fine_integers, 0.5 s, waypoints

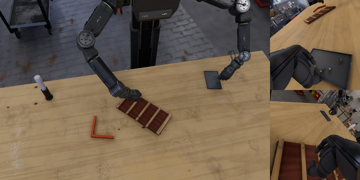R 487 -190 77, 0 0 -100, -15 99 0, 12, tips 14 22 90, 14 56 92, 5 36 62, -8 34 55, -18 33 50. L 391 402 38, -22 -17 -96, -63 78 0, 5, tips 15 -27 90, 15 -52 92, 5 -37 62, -8 -34 55, -18 -33 50. Base. Camera 1147 -314 1200, -54 11 -84, 18 98 1
48687,-19048,7681,2297,-31287,-17,1175,1389,2208,9031,1427,5650,9165,543,3637,6232,-824,3356,5541,-1793,3290,5031,39111,40238,3760,9592,-27062,1320,507,1468,-2678,9048,1492,-5204,9204,548,-3686,6200,-826,-3379,5523,-1825,-3301,4963,0,0,0

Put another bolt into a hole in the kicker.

48673,-19078,7688,2296,-31285,-26,1177,1382,2177,9007,1491,5730,9159,542,3637,6241,-828,3362,5541,-1784,3287,5032,38699,39071,-295,9630,-27155,1294,553,1474,-2653,9050,1489,-5204,9199,548,-3689,6212,-824,-3379,5532,-1822,-3300,4970,8,-21,-2
